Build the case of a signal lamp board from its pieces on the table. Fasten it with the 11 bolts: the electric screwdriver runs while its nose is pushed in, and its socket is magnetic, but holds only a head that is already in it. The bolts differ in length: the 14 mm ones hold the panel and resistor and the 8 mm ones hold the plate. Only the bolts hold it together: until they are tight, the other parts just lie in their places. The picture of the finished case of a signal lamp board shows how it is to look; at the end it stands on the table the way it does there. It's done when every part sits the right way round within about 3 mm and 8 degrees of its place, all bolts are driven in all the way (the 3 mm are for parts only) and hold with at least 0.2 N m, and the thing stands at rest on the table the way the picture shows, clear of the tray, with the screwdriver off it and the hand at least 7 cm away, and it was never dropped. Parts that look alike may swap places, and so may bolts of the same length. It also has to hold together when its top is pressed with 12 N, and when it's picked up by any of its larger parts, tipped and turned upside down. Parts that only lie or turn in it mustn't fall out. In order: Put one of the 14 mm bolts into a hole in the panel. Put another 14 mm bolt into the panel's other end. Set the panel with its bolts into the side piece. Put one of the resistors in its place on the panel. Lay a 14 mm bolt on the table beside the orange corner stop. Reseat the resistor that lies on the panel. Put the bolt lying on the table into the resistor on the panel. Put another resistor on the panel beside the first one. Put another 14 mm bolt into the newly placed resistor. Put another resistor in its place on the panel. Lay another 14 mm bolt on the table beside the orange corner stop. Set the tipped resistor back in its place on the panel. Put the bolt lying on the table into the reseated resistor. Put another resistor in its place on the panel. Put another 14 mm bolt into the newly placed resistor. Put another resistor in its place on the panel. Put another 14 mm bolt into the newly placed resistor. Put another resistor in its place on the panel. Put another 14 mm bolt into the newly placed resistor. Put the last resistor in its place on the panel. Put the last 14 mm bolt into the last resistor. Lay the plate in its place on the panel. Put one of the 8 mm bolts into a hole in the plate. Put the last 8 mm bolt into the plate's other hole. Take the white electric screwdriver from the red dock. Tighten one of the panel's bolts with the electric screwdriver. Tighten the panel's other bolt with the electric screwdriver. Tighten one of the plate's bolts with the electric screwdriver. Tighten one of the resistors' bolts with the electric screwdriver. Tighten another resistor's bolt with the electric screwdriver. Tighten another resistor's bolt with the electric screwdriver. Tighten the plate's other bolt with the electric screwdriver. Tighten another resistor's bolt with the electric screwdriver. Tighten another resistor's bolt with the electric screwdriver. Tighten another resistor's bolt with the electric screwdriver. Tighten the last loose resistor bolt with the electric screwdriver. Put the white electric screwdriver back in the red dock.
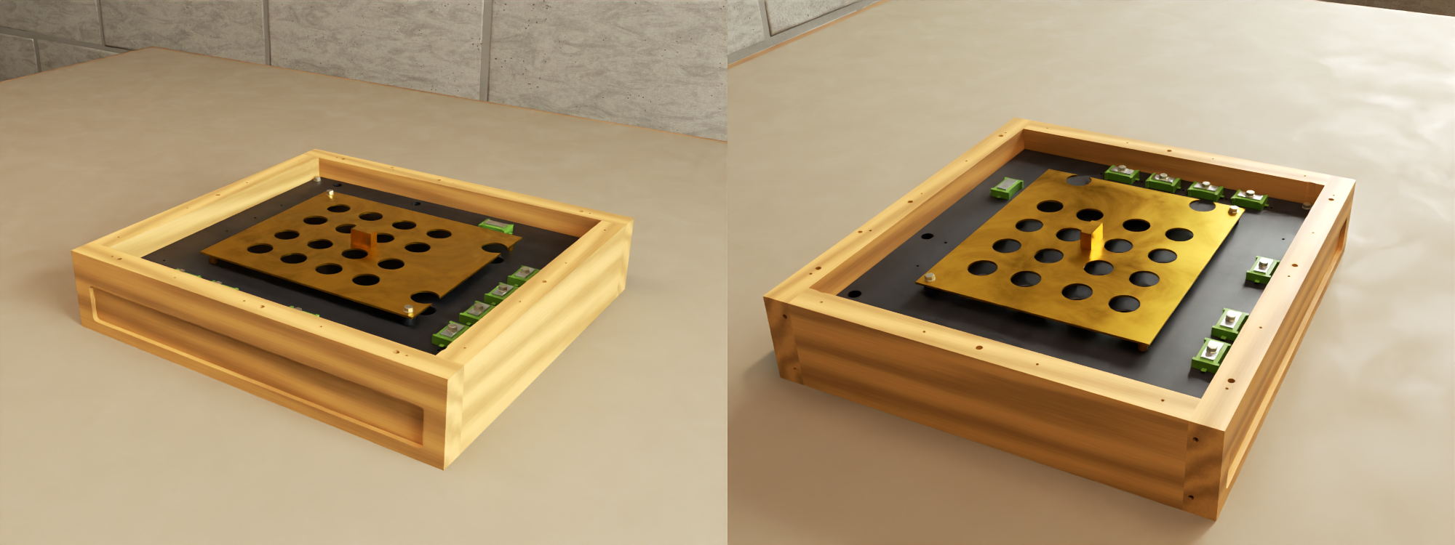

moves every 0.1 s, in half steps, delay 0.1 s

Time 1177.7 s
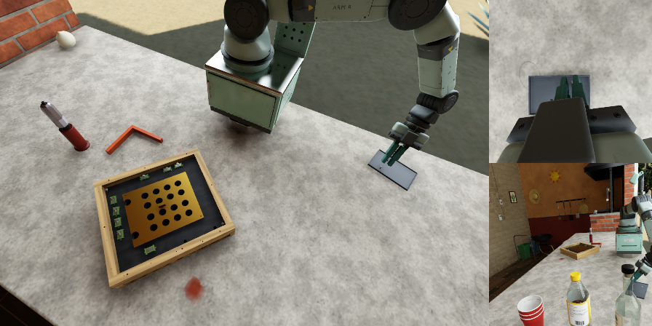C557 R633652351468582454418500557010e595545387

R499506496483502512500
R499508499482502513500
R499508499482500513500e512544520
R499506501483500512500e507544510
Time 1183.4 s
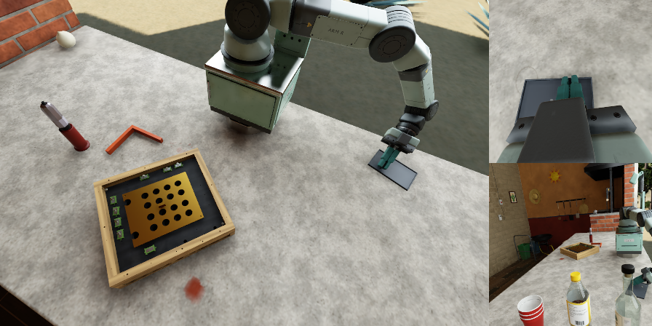C557 R633658350453559434419500558006e600569394

R493468499501502499500
R477454495503506497500
R456448491504512496500
R430454483506520494500
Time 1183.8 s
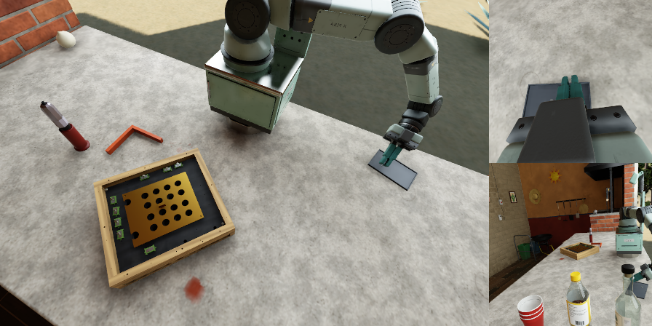C557 R630652350453560436420501560006e599560393

R411464478507524493500
R402470478508526491500
R398474479508528491500
R399480481507528490500e455434448
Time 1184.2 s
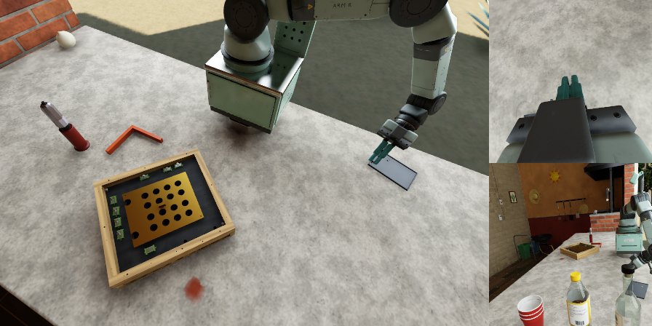C557 R612643346447566447431502572006e593541384

R399484478507528490500
R399486481507528490500
R398486482505530489500e456446474
R396488483505530489500e466448495
